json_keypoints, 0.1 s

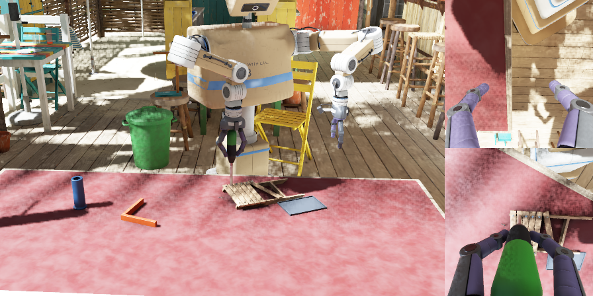R 293 -214 158, -2 -2 -100, 14 99 -2, 28, tips 0 -23 145, 0 22 146. L 345 235 151, 0 0 -100, -89 45 0, 100, tips 0 58 146, 0 -58 147. Base. Camera 1710 -998 828, -82 43 -37, 46 89 0
{"right": {"points": [295.0, -211.8, 277.7, 289.1, -237.6, 158.3, 295.9, -190.0, 157.3], "thumb": [0.0, -22.6, 145.5], "index": [0.0, 22.1, 145.8]}, "left": {"points": [344.6, 235.5, 271.2, 291.4, 262.4, 151.2, 398.1, 208.5, 151.3], "thumb": [0.0, 58.5, 146.4], "index": [0.0, -57.7, 146.9]}, "base": [0.0, 0.0, 0.000]}

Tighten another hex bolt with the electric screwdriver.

{"right": {"points": [299.0, -216.7, 277.4, 291.9, -232.7, 157.6, 296.6, -200.0, 157.5], "thumb": [0.0, 4.5, 133.2], "index": [0.0, -16.9, 124.8]}, "left": {"points": [344.6, 235.5, 271.2, 291.3, 262.6, 151.2, 398.2, 208.5, 151.3], "thumb": [0.0, 58.6, 146.4], "index": [0.0, -58.0, 146.9]}}
